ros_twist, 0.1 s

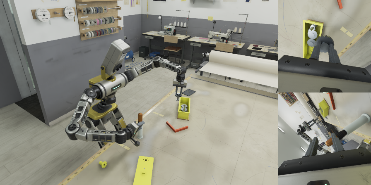R 452 -139 205, 0 98 -21, -34 -20 -92, 40. L 480 370 236, 0 0 -100, -94 -35 0, 24. Base. Camera 1002 -935 982, -51 71 -48, 81 59 1

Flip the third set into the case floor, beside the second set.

right_twist: {linear: {x: 0.000, y: 0.000, z: 0.000}, angular: {x: 0.00, y: 0.00, z: 0.00}}
right_gripper: {position: 0.040}
left_twist: {linear: {x: 0.011, y: 0.216, z: -0.056}, angular: {x: 0.06, y: -0.08, z: 1.15}}
left_gripper: {position: 0.000}
cmd_vel: {linear: {x: 0.000, y: 0.000}, angular: {z: 0.00}}
